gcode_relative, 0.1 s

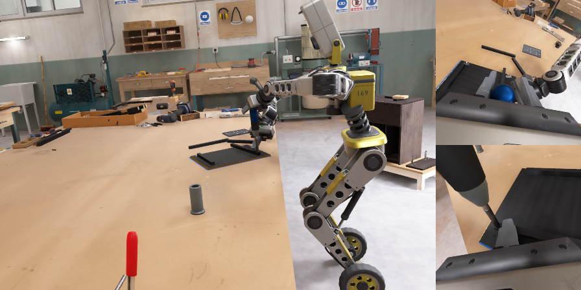R 418 140 37, 37 74 -57, 90 -44 1, 0. L 429 133 212, 52 -68 -51, -79 -61 1, 50. Base. Camera 317 1847 521, 15 -95 -26, -99 -13 -8

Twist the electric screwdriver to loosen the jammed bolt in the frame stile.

T2 G91 G1 X-0.9 Y1.3 Z-0.5 A0.1 B0.2 C-0.3 S50.2
